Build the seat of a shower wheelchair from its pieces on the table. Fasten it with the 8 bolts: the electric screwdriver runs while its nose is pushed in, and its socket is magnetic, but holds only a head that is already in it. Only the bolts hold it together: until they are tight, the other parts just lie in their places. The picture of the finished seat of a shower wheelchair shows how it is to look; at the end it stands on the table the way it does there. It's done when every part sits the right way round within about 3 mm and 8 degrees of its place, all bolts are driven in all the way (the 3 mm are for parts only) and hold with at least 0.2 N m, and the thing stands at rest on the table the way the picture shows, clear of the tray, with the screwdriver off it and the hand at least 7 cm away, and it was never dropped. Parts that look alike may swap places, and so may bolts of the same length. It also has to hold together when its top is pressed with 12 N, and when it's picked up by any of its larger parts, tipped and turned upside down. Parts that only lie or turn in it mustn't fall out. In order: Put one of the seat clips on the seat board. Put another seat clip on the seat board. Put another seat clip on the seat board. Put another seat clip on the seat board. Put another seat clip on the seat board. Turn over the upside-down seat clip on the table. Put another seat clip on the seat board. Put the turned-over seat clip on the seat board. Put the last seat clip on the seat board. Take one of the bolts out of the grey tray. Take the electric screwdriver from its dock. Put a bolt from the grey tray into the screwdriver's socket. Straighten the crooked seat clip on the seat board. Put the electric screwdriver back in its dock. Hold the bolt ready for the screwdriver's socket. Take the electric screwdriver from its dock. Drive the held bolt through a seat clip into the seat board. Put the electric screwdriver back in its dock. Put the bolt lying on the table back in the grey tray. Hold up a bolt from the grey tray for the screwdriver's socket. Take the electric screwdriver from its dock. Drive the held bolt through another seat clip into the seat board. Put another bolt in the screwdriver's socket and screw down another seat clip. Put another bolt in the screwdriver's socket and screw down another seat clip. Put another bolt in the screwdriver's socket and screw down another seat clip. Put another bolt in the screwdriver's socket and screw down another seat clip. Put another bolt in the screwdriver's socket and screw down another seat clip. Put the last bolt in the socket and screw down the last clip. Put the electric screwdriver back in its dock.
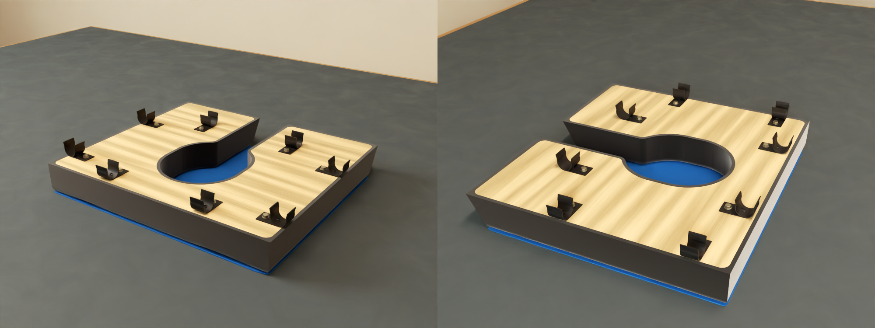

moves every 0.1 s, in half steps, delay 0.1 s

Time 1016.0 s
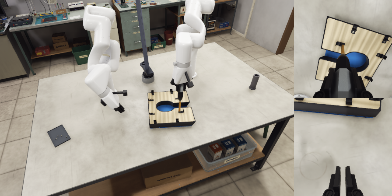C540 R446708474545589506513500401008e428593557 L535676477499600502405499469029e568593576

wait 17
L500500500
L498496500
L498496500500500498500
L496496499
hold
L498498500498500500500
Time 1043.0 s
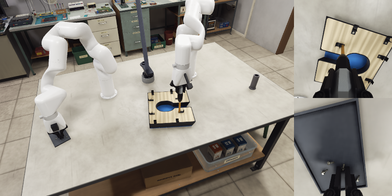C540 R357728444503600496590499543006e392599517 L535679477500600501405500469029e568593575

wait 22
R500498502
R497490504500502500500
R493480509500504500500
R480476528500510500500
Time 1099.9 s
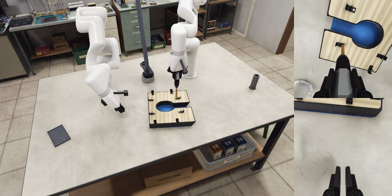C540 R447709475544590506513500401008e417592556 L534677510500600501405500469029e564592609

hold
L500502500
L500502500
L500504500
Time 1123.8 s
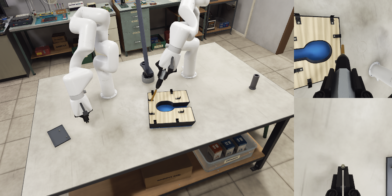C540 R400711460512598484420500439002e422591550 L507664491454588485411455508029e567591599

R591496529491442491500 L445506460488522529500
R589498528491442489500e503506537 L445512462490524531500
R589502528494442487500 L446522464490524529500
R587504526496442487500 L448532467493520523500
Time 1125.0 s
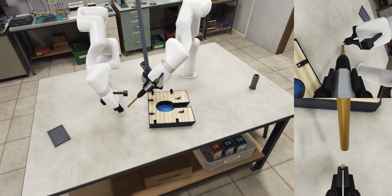C540 R446708475541591505512500401002e418592558 L487673479430570491431435532029e564593577

hold
R500502500502500500500
hold
hold
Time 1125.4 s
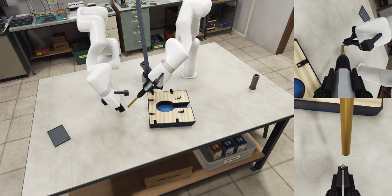C540 R447708475542591506513500401002e418592557 L487673479430570491431435532029e564593577

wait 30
L496502501
L488508502
L479514503
L477518503
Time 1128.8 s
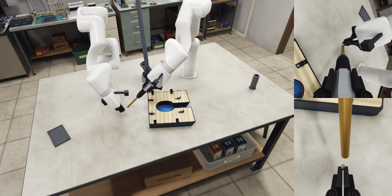C540 R447708475542591506513501401002e418592557 L485675480430571491431435532029e563593576

L482514500
L488512500
R500498500 L492504501
hold
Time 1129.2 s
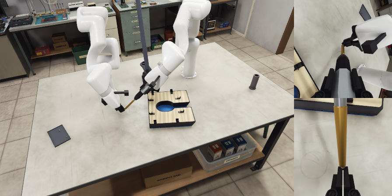C540 R447708475542591506513501401002e418592557 L482677480430570491431435532029e562594574

L496502499
L496502499
L494504501
hold
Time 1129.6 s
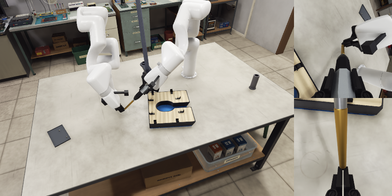C540 R447708475541591506513501401002e418592557 L482677480430571491431435532029e562594574

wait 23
L498502502
L500498502
L502498502
hold
hold
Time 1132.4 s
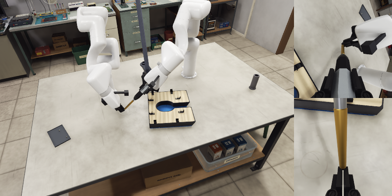C540 R447708475541591506513501401002e418592558 L482677480430571491431435532029e562594574

L498502502
hold
L498504502
L498504502506494501500
L498504500520482503500
L498502500534466505500
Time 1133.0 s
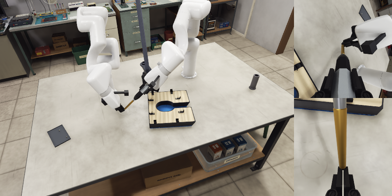C540 R447708475541591506513501401002e418592557 L482677480429570491430434529029e562594574

L498502500548452506500
L498500502555444508500
L500500500561440508500
L500500500559442508500
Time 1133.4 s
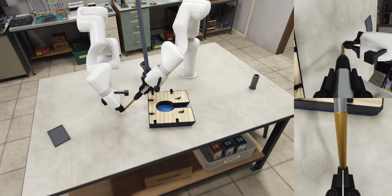C540 R447708475541591506513501401002e418592557 L482678480430570490432429480029e562594574

L500500500555446508500
L500500500546454506500
L500500500534468505500
L500500500518484502500
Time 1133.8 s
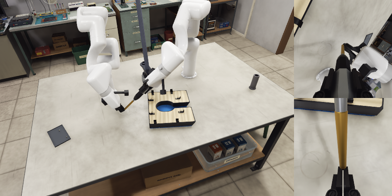C540 R447708475542591506513501401002e418592557 L482678480429570490452442435029e562594574

L498500500508494501500
hold
hold
hold
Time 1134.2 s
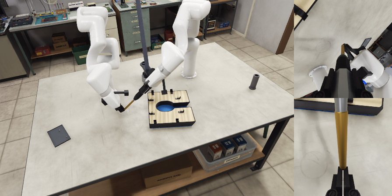C540 R447708475541591506513501401002e418592557 L482678480429570490455445430029e562594574

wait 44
R500500500500500500503
hold
hold
L508490501
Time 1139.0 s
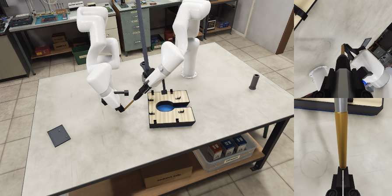C540 R447708475541591506513500401009e418592557 L482678480430570491455445430029e562594574

L518476502
L533462509501504496500
L542454520501510490500
L550446535498514482500
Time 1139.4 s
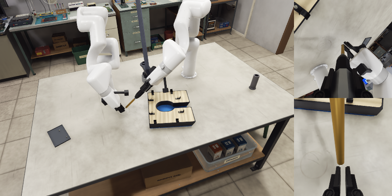C540 R447708475541591506513500401008e418592557 L487672482432573493451447431029e564592579

L550450549499520476500
L553462558498522471500
L561476557498522469500
L562486561498524469500
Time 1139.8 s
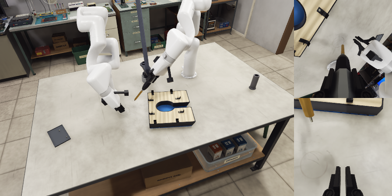C540 R447708475542591506513501401008e418592557 L496665491444583499435455438029e567591591

L564494563498524467500
L562498563496522467500
L560500563494520467500
L562502567494520467500
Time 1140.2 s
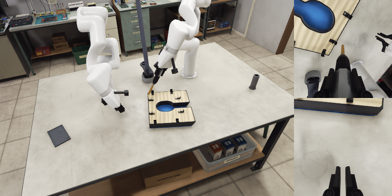C540 R447708475542591506513501401008e418592557 L510664506467594504416473453029e569591602

L562500565494518467500
L560504567494518467500
L562510565492518467500
L551528553494514473500
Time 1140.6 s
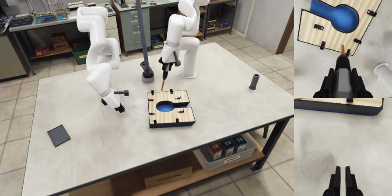C540 R447708475542591506513501401008e418592557 L521665518487599503408489464029e571593616

L537546537494508481500
L521550521499504490500
L509538507499502496500
L500520500
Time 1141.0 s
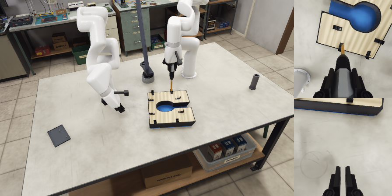C540 R447708475542591506513501401008e418592557 L528673524499600500405499469029e571595621

hold
L500498500
hold
hold
hold
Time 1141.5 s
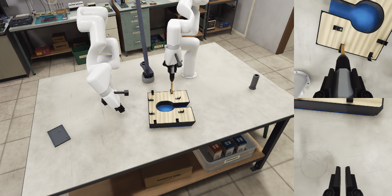C540 R447708475541591506513501401008e418592557 L528675524499600500405499469029e571595621

hold
hold
hold
hold
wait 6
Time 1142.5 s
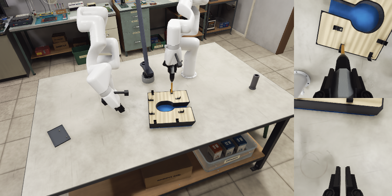C540 R447708475541591506513501401008e418592557 L528675524499600500405499469029e571595621

hold
hold
hold
hold
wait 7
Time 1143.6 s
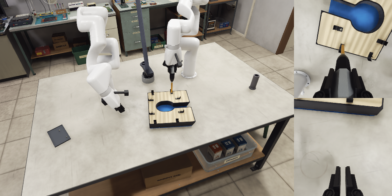C540 R447708475541591506513501401008e418592557 L528675524499600500405499469029e571595621

hold
hold
hold
hold
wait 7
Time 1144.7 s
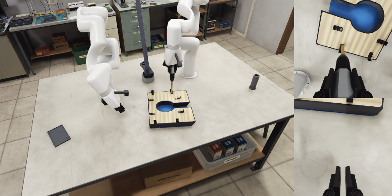C540 R447708475541591506513501401008e418592557 L528675524499600500405499469029e571595621

hold
hold
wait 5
L501498504
L503500508
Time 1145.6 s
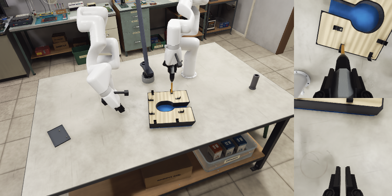C540 R447708475541591506513501401008e418592557 L528675525499600500405499469029e571595621

L503502508498500502500
L501502504
hold
L500502502
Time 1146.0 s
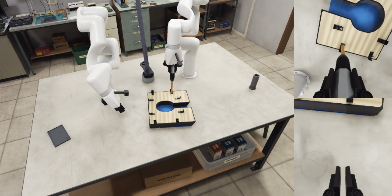C540 R447708475541591506513501401008e418592557 L528675526498600499405498469029e572596623

L500504500
L500504500
L502502500
L502504500
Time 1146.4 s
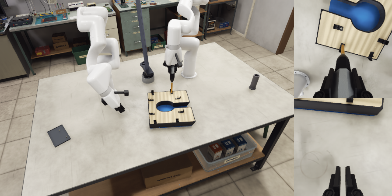C540 R447708475541591506513501401008e418592557 L528676526498600499405498469029e572596623

hold
hold
L502504502
hold
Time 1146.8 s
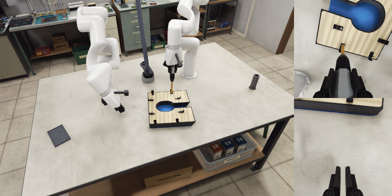C540 R447708475541591506513501401008e418592557 L529676526498600499405498469029e572596623

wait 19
L500502500
L500496500
L500494498502500500500
L499494494504500499500
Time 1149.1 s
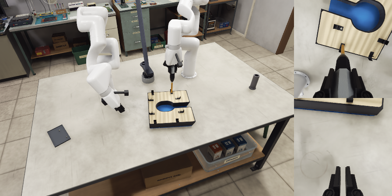C540 R447708475541591506513501401008e418592557 L529676526498600499405498469029e572596623

hold
L500500498
L500500498
L500502500
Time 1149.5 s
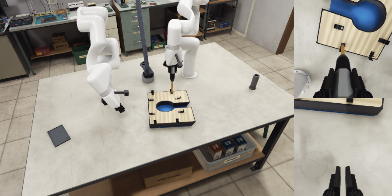C540 R447708475541591506513501401008e418592557 L529676525499600501405499469029e571595621

L498502500
L500504502
hold
hold
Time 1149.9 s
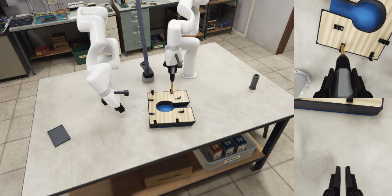C540 R447708475541591506513501401008e418592557 L529676525499600501405499469029e571595621

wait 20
L500502500
L500498500
L500494500
hold
L499494496
hold
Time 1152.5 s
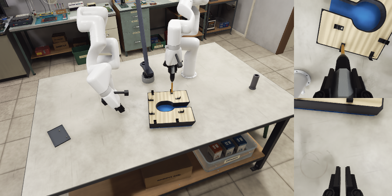C540 R447708475541591506513501401008e418592557 L529676525499600501405499469029e571595621

L500500498
L500502500
L498504502
hold
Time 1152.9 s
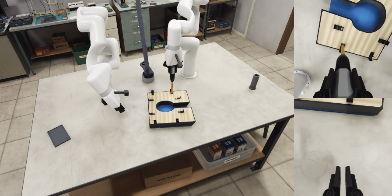C540 R447708475541591506513501401008e418592557 L528676525499600501405499469029e571595621

L498502500
hold
hold
hold
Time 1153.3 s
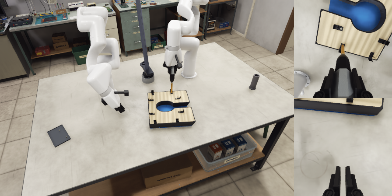C540 R447708475541591506513501401008e418592557 L528677525499600501405499469029e571595620

hold
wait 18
L500498502500500498500
hold
L498500500
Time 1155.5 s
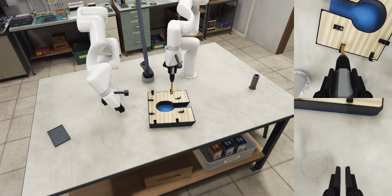C540 R447708475541591506513501401008e418592557 L528677525500600501405500469029e571595621

hold
L500502500
hold
L500502502
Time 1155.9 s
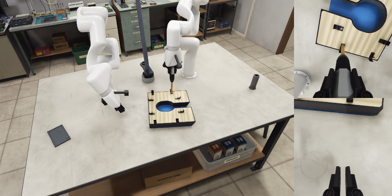C540 R447708475541591506513501401008e418592557 L528677525500600501405500469029e571595620

L500502502
hold
L500502502502500500500
hold
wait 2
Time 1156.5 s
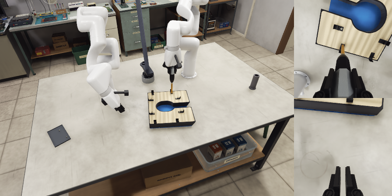C540 R447708475541591506513501401008e418592557 L528677525500600501405500469029e571595620

hold
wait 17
R499500494500500500503 L500504500
R493500479500502502500 L500506500
R486498456499508506500
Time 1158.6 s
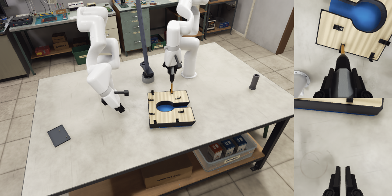C540 R447708474541591506513501401011e418591556 L528677525500600501405500469029e571595620

R475496428498512512500 L502508500
R466494409498518518500 L502508502
R457490401499528520500 L500508502
R448488404501542520500 L500508502
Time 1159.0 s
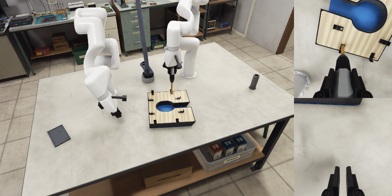C540 R440707457532595501500501400011e417591544 L528678525500600501405500469029e571595620

R437488413503560521500
R433492428505574521500 L500508502
R427494442506584519500
R427496456506584515500
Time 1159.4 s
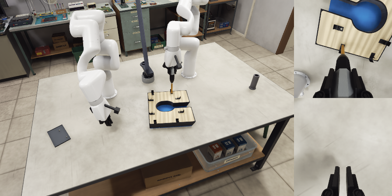C540 R428706442518598494460501408011e416591535 L528678525500600501405500469029e571595620

R424498463508586513500
R429498470509584511500
R425500476511586510500 L502508500
R424502482511586506500
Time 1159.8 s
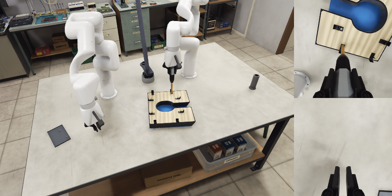C540 R413705435505600493415500448011e413592530 L528678525500600501405500469029e571595620

R428502482512584504500
R428504482514584502500
R430502482514586500500
R435502485512586500500 L502508502
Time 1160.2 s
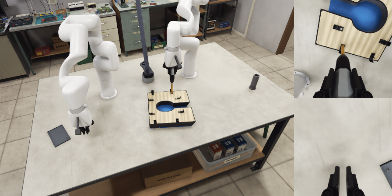C540 R398706431501600501400500506011e409594522 L528678525500600501405500469029e571595620

R443502486510584497500
R445504487511586495500e472514470
R447508491509586493500
R451510491507586493500
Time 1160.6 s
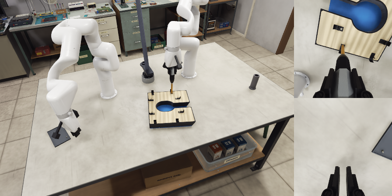C540 R386706429505600507421500562011e404597516 L528678525499600501405500469029e571595620

R454512498505586493500
R455512502505584491500
R459508503503584490500 L500508502
R463510507501584490500
